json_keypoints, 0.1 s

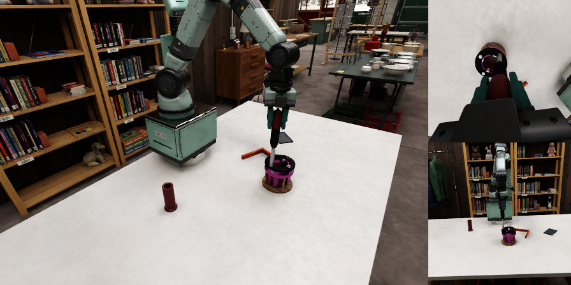R 431 30 280, 1 -1 -100, -84 -54 0, 35. Camera 724 -660 628, -55 67 -50, 78 63 -3
{"arm": {"points": [429.6, 31.6, 399.7, 453.8, 45.1, 279.8, 407.8, 15.6, 279.6]}}

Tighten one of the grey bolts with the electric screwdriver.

{"arm": {"points": [429.4, 32.2, 397.4, 438.8, 36.2, 277.4, 421.9, 25.5, 277.4]}}
